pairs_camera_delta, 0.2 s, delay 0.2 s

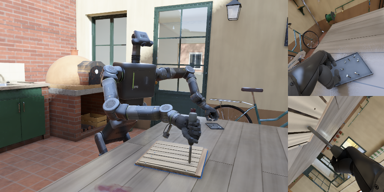R 203 169 865, -4 24 -97, 98 21 2, 0, tips 35 64 102, 20 36 70, 6 35 70, -9 30 66, -21 29 65. L 524 197 1645, 7 99 -9, -99 6 -10, 4, tips 18 -34 106, 18 -61 108, 7 -44 74, -10 -40 66, -21 -40 59. Base. Camera 1198, 3 -99 -14

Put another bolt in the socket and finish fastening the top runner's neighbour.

R: position x=-1 y=+5 z=+0 rotation rx=-0.3 ry=+0.2 rz=-0.1 thumb thumb_x=-2 thumb_y=+5 thumb_z=-2 index index_x=+2 index_y=+10 index_z=-15 middle middle_x=+1 middle_y=+8 middle_z=-12 ring ring_x=-1 ring_y=+12 ring_z=-16 little little_x=-1 little_y=+12 little_z=-17 | L: position x=+0 y=+0 z=+0 rotation rx=+0.1 ry=+0.0 rz=+0.1 grip=+1 thumb thumb_x=+0 thumb_y=+1 thumb_z=+0 index index_x=+0 index_y=+0 index_z=+0 middle middle_x=+0 middle_y=+0 middle_z=-1 ring ring_x=+0 ring_y=+0 ring_z=+0 little little_x=+0 little_y=+0 little_z=+0
